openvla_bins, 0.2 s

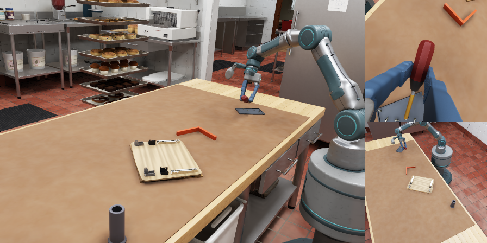R 320 -119 1745, -29 96 -4, -90 -25 35, 30. Base. Camera 609, 7 -93 -36

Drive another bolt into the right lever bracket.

105 129 102 118 125 140 1 128 128 128
